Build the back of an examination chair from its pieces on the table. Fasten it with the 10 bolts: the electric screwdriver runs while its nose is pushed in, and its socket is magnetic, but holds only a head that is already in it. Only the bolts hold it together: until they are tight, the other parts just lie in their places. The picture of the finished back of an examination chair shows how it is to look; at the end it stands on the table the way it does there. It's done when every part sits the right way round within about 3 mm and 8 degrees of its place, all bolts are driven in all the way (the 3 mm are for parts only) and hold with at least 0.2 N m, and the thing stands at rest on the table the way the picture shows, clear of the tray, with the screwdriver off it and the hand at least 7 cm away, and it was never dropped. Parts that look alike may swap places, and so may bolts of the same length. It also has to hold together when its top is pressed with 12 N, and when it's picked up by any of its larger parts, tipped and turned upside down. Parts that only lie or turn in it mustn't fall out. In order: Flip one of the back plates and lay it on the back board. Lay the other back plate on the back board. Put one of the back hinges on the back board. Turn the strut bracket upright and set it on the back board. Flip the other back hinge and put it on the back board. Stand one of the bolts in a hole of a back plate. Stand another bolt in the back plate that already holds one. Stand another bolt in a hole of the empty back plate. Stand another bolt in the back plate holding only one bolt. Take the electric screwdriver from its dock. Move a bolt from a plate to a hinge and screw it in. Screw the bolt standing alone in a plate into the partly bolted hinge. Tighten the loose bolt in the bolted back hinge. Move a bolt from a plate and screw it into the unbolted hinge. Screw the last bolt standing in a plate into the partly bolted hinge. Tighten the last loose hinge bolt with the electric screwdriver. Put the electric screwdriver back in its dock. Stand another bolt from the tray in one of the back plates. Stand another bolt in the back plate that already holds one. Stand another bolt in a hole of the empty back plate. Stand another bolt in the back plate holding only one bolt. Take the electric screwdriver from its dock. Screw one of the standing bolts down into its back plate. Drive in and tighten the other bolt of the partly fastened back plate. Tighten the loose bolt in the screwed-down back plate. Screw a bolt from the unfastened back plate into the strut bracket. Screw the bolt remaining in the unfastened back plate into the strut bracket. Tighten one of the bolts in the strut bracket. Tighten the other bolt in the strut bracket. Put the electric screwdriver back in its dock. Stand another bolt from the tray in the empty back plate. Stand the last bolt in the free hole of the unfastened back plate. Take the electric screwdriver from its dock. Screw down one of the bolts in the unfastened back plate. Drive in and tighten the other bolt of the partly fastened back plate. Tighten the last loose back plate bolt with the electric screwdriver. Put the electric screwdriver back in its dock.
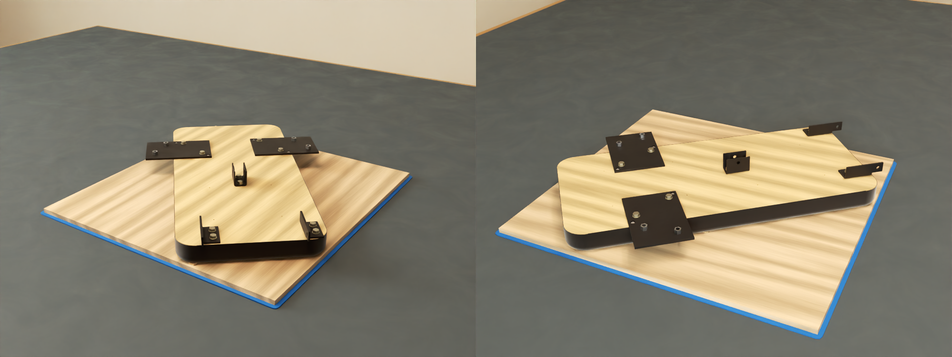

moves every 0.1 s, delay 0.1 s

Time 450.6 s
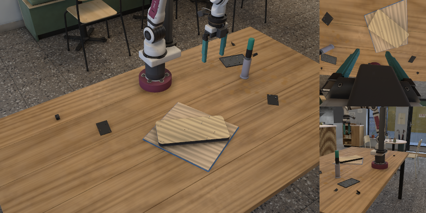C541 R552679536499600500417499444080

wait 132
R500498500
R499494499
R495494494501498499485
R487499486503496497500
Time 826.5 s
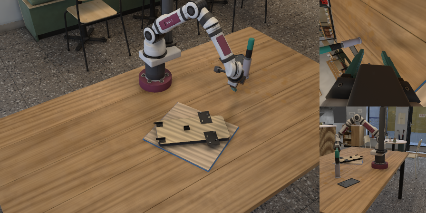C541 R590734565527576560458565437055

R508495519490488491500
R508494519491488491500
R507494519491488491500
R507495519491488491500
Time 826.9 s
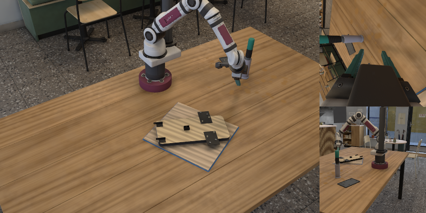C541 R594732573528580553480558421055

R506494519491488491500
R504494518491487491500
R503494518491487491500
R503494518490488491500
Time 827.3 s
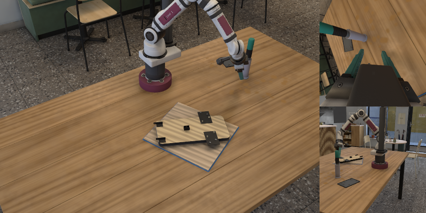C541 R597729581530584546503547412055

R503494518490488492500
R502494519491487492500
R501494519491487492500
R500495518491487492500
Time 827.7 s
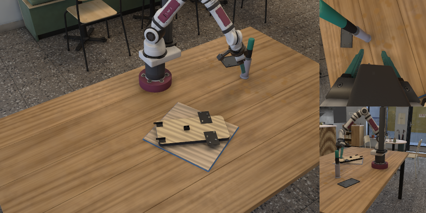C541 R598727589532586539526532409055

R500494518490487491500
R501494518490487491500
R501495518491488492500
R501496517492489493500
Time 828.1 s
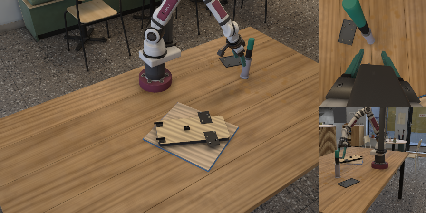C541 R598724597537587532546513412055

R502497515493491494500
R503499514494493496500
R505501511497495497500
R506502508499497498500
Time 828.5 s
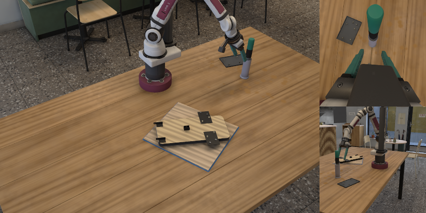C541 R600723603540587528557500418055

R504501504
hold
R500500500500500500500
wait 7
R501500501
R504501503
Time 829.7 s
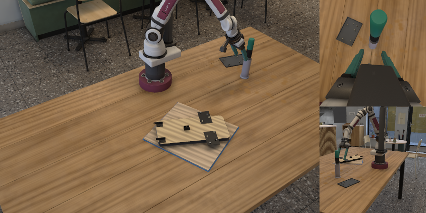C541 R601724605540587528559499419055

R507503506
R511505508
R514505510
R517505511
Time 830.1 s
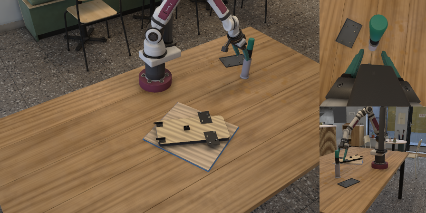C541 R604725607540587528559499419055

R516504511
R514502509
R511501507
R508499505
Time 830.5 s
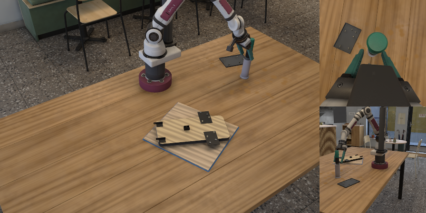C541 R611727612540587528559499419055

R505499503
hold
hold
hold
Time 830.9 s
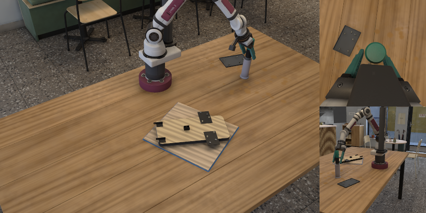C541 R613727613540587528559499419055

R500500500500500500460
R500500500500500500460
R500500500500500500460
hold
R500500500500500500460
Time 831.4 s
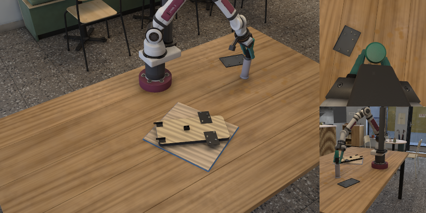C541 R613727613540587528559499419033

hold
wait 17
R500497500
R499494500
R500486500
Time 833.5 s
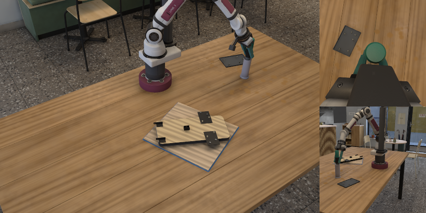C541 R613726613540587528559498419030

R501478499
R501468499
R501458499
R501451500
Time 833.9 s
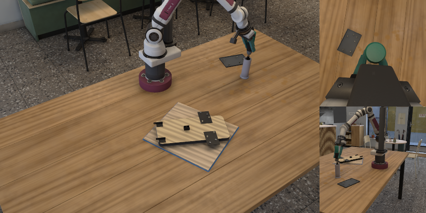C541 R613717613540587528559498419030

R501447501
R499456488
R495471467498499501500
R492485453497499502500
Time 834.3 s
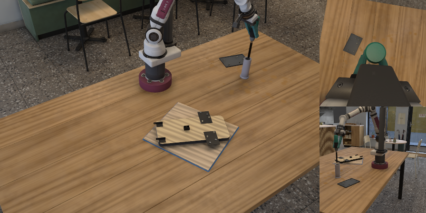C541 R613695609540587528559498419030

R491495447497500502500
R488500446497501502500
R483502448498500503500
R480503449498500503500
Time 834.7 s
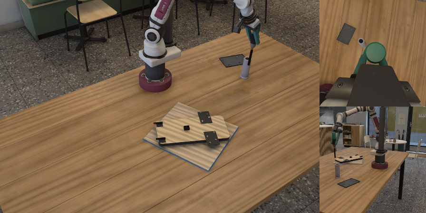C541 R608693586537589525560497420030

R479505448
R477507449499500502500
R475508451
R472507454
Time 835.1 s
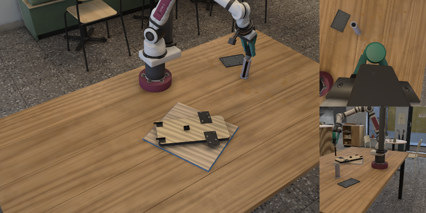C541 R599695567535590524560498420030

R469505458500500501500
R466504460
R464506460501500500500
R462508462
